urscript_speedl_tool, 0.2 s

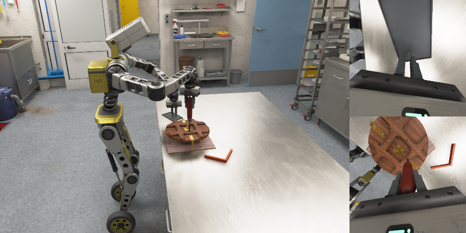R 80 663 1577, 0 100 0, 92 0 -40, 31. L -17 893 1939, 2 100 -7, 98 0 19, 13. Base. Camera 926, -1 42 91, 100 1 0

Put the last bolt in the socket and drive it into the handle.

speedl(in_tool([0.000, 0.000, 0.000, 0.00, 0.00, 0.00]), a=5) # right
rq_move(255) # right
speedl(in_tool([-0.006, 0.000, -0.009, 0.01, 0.25, 0.00]), a=5) # left
rq_move(234) # left
set_base([0.000, 0.000, 0.00])
